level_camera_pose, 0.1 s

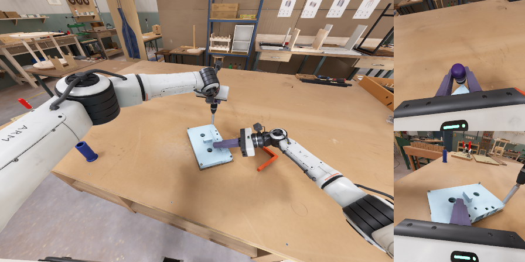R 92 481 416, -89 41 21, 23 0 97, 0. L 91 339 591, 22 68 70, 95 0 -30, 34. Base. Camera 527, 0 68 73, 100 0 0
R523620354411541521523500597000 L523585398522568570595500470034 B500500500

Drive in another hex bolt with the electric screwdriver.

R523621354412542521523500597000 L523587397522568570595500470024
